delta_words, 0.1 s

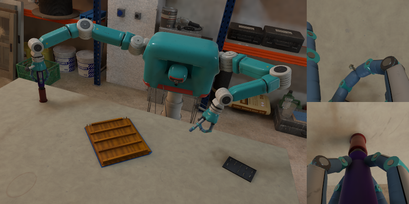R -583 770 1346, 0 100 0, -44 0 90, 29, tips 0 -21 123, 21 0 123, 0 22 122, -21 0 123. L 339 787 1026, -32 95 -7, -50 -10 86, 0, tips 0 5 111, 82 0 119, 0 -5 111, -76 0 122. Base. Camera 915, 6 53 85, 99 -12 0

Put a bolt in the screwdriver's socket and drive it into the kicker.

R right 0 tipaway 0 close 15t500525485i467498479m500468479r534498477 L left 43 up 4 away 31 tipnear 3 cw 4 tipleft 5t500496497i502500499m500507495r500500500 B500500500
